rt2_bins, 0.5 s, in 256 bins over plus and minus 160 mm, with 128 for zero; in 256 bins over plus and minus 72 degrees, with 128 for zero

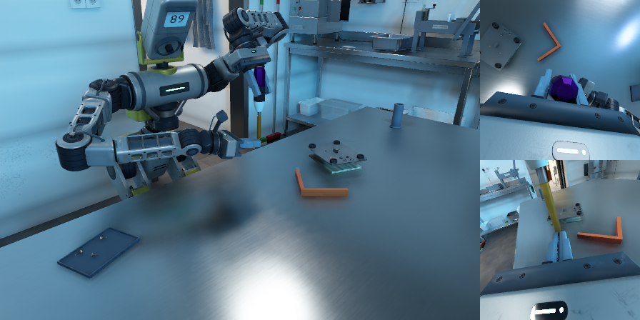R 458 50 112, 26 95 -18, 96 -26 1, 2. L 469 60 270, 51 1 -86, 1 -100 0, 32. Base. Camera 1217 -691 521, -68 61 -40, 67 75 0

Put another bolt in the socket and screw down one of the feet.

0 128 128 128 128 128 128 255 128 127 128 128 128 112 203 128 128 128
